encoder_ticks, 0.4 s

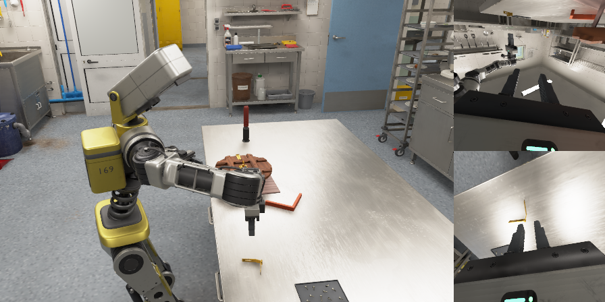R joints 98 58 -120 120 80 -68 -94, 365 -245 132, 1 -2 -100, 39 92 -1, 21. L joints -17 38 10 88 -44 83 67, 338 272 150, 32 -95 7, 93 33 16, 40. Torso joints 446. Base. Camera -115 -1187 926, 35 84 -42, 92 -39 -1
3163,2709,678,3410,2963,1274,976,21,1854,2481,2166,3044,1551,2987,2815,40,446,0,0,2048

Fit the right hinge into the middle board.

3165,2650,676,3379,2982,1287,963,21,1794,2481,2215,3058,1569,2985,2799,40,447,0,0,2036
